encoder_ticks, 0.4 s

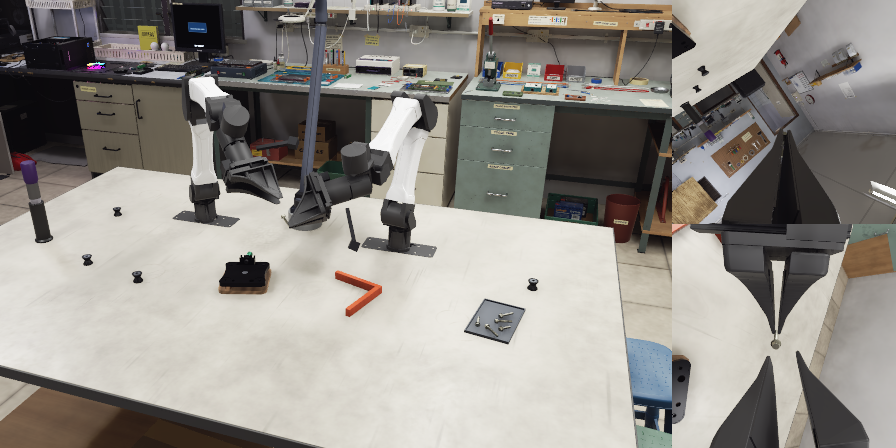R joints 43 14 80 38 83 88, 388 95 249, 46 60 -65, 45 47 75, 22. L joints 12 -23 143 -16 49 -55, 409 142 198, 59 -79 -18, 64 31 70, 4. Camera 1578 656 777, -86 -30 -41, -33 94 -1
2540,2206,2953,2478,2995,3049,22,2183,1791,3673,1864,2611,1423,4

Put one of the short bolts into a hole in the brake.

2532,2218,2985,2428,2976,3049,22,2183,1791,3673,1864,2611,1423,0
